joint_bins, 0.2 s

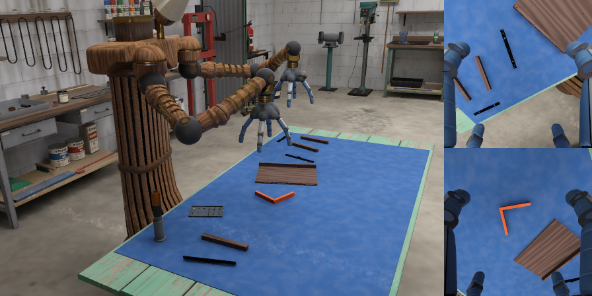R joints 51 73 -71 113 80 -114 -33, 626 -253 282, 0 -1 -100, 0 100 -1, 195, tips 0 -110 179, 109 0 179, 0 109 179, -109 0 179. L joints 49 80 -66 104 85 -115 142, 668 284 349, 0 -1 -100, 0 -100 1, 195, tips 0 110 179, 110 0 179, 0 -110 179, -110 0 179. Torso joints 305. Base. Camera 972 -1961 866, -29 90 -33, 95 30 -3

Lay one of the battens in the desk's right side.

128 128 128 128 128 128 128 255 128 128 128 128 128 128 128 128 128 128 128 128 128 128 128 128 128 128 128 255 128 128 128 128 128 128 128 128 128 128 128 128 128 141 125 111
